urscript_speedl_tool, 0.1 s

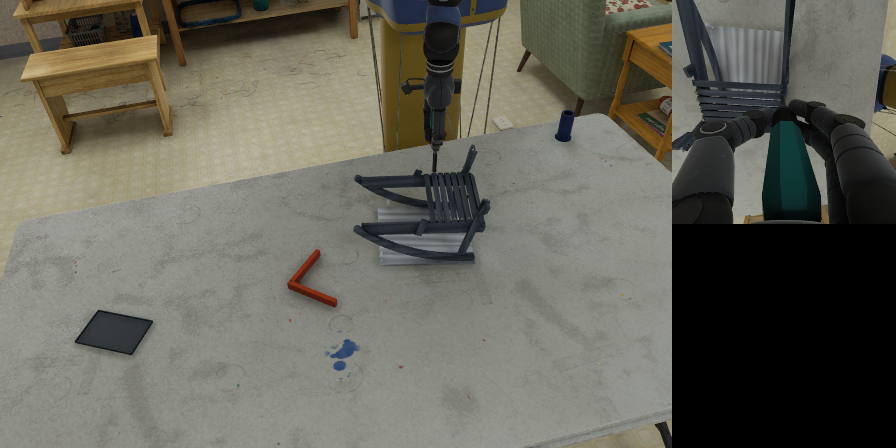R 188 798 1198, 0 100 2, 3 -2 100, 17, tips 0 -23 176, 15 15 177, -15 19 177. Base. Camera 1038, -5 66 75, 100 7 0

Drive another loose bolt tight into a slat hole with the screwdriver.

speedl(in_tool([0.000, 0.000, 0.000, 0.00, 0.00, 0.00]), a=5)
rq_move(251)
set_thumb([0.000, 0.000, 0.000])
set_index([0.000, 0.000, 0.000])
set_middle([0.000, 0.000, 0.000])
set_base([0.000, 0.000, 0.00])
